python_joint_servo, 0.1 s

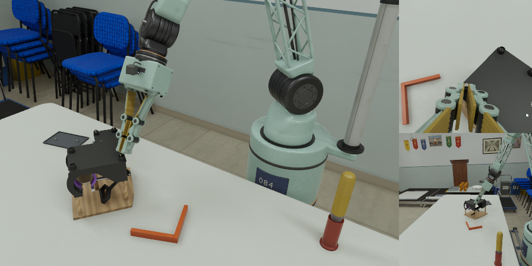R joints 42 14 140 -95 -22 -121, 544 -296 964, 53 2 -85, 0 -100 -3, 6. Torso joints 6. Base. Camera 1098 312 1461, -73 -47 -49, -55 83 2
arm.servo_j([0.738, 0.249, 2.436, -1.657, -0.384, -2.119])
arm.gripper.move(0.006)
torso.move(0.006)
base.move(0.000, 0.000, 0.000)

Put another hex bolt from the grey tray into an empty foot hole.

arm.servo_j([0.736, 0.250, 2.439, -1.636, -0.380, -2.138])
arm.gripper.move(0.007)
